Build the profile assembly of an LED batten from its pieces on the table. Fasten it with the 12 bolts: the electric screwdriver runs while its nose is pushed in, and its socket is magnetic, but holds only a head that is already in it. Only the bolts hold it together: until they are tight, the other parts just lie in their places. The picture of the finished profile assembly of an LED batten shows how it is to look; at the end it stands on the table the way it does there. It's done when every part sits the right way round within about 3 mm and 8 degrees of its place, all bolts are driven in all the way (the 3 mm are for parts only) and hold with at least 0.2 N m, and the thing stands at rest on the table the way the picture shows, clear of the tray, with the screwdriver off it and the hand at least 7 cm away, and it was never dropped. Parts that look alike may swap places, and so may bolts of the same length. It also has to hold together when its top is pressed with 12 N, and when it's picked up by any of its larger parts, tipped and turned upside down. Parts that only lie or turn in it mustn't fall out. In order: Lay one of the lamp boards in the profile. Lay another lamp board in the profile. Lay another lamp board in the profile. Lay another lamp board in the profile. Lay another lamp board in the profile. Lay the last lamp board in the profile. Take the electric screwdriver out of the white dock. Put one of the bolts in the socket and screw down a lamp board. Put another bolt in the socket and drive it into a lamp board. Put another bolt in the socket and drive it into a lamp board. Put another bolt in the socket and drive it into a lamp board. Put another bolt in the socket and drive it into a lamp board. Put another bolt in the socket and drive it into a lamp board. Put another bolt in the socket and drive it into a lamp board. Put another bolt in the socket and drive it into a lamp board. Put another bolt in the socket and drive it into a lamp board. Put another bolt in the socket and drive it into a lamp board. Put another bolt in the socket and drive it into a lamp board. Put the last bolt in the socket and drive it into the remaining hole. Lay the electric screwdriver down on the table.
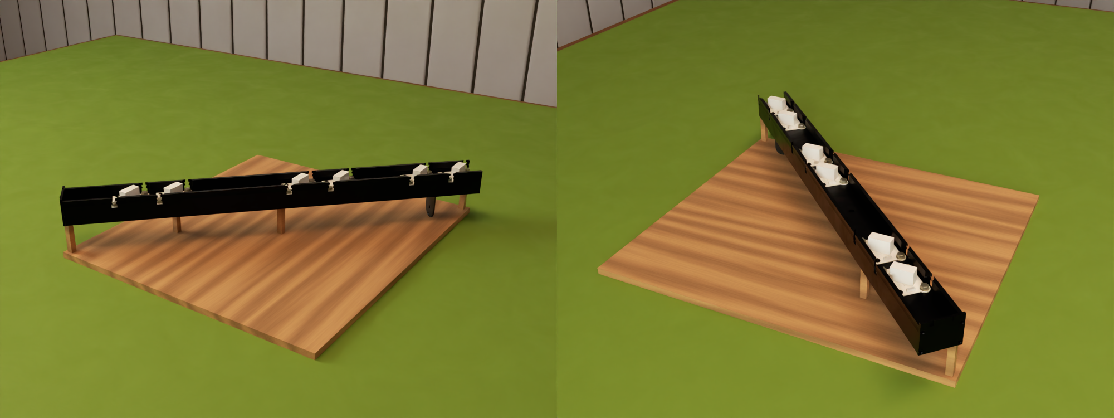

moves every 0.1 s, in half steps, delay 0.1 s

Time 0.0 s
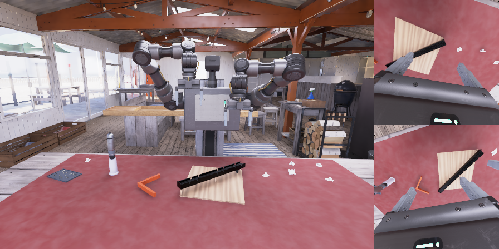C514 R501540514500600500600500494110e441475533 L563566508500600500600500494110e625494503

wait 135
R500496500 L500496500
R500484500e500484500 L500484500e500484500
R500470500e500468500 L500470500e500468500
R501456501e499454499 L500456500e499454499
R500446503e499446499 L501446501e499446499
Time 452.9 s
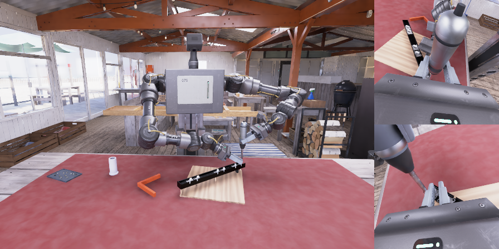C514 R572616504586547479477500403011e449578498 L570589512413549498497500600036e665536565

hold
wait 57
R496506501
R487488504
R471470504503500503500
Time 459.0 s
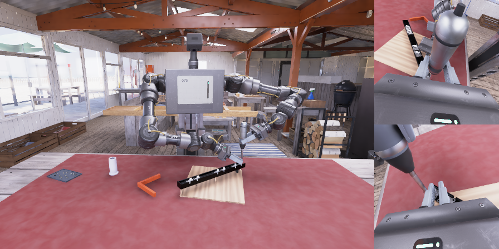C514 R571616504586547479477500403011e449578498 L570589511413549498497500600036e664536565

R446452500508504503500
R421456496517510504500
R404476490525514504500
R396494484532518506500
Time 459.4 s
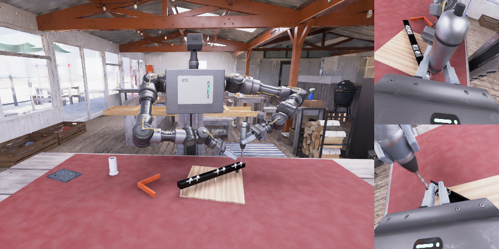C514 R559608504584551479472507404011e437573494 L570589511413549498497500600036e665536565

R391506480535520506500
R391508480535522506500e408458491
R388508480534522507500
R386508479535524509500
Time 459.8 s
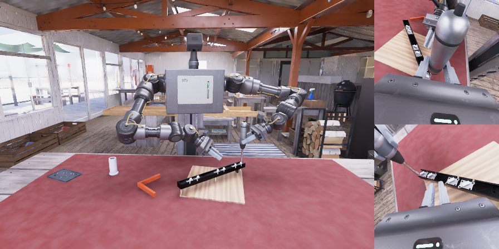C514 R538609500579558481459527413011e418566493 L570589511413549498497500600036e665536565

R386508479535524509500
R388508480534526507497
R385508480532526509500
R385510480531526507500
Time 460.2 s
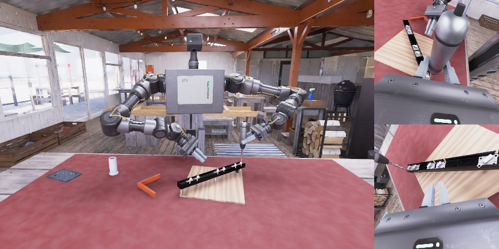C514 R515610496572567482443543430007e399556496 L570589511413549498497500600036e665536565

R385510480531526507503e416444530
R386510482529528509500
R388508480529528509500
R388508480529530509500
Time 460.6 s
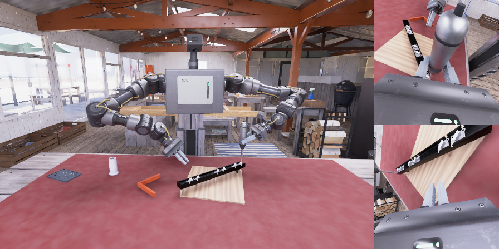C514 R493612492566574484430552452009e383546503 L570589511413549498497500600036e665536565

R388508480528530510500
R386508479528530510500
R388508480525530510500
R386508482525532510500e451456550
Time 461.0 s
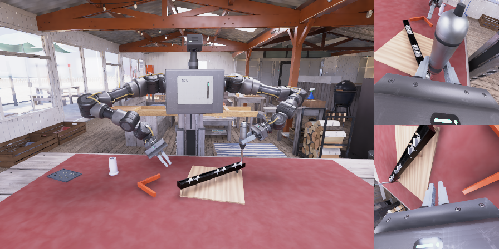C514 R467614488557581486418554481009e371537513 L570589511413549498497500600036e665536565

R385508486525532510500
R384508489525532510500
R384508494524534511500
R390506500521534511497
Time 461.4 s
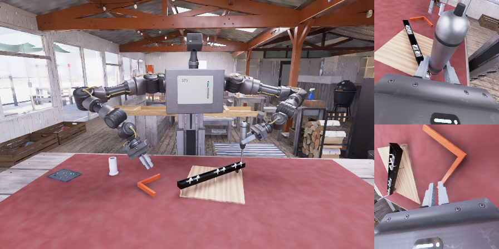C514 R444615486548587488414550509009e362530524 L570589511413549498497500600036e664536565

R388506504521534511500
R386508509519534509500
R385506510519534509506
R385508513519536512500
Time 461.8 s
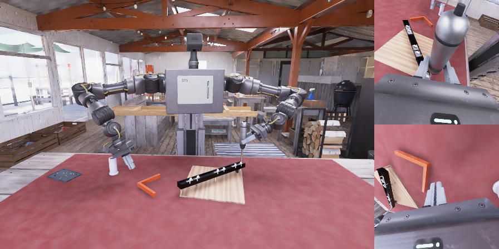C514 R425616487541591490416542533003e356525535 L570589511413549498497500600036e664536565

R386506514518536511500
R389506514516536512500
R385506513516536512500
R385506513516536512500
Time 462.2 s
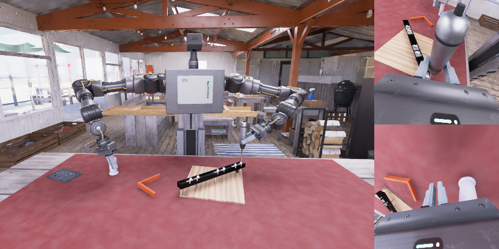C514 R402617490532594492424530558007e353522543 L570589511413549498497500600036e664536565

R385508513514536512500
R386508514514538512500
R387506516512538513500
R386506514512538513500
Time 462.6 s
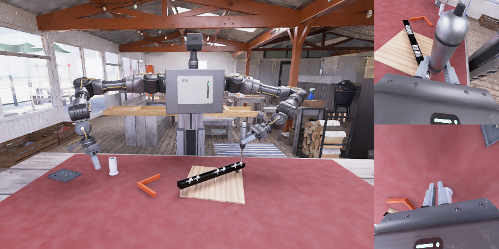C514 R379619492523597495440518578007e352520549 L570589511413549498497500600036e665536565

R389504514509536513500
R388504513509538513500
R385504513509538513500
R386506511508538515500
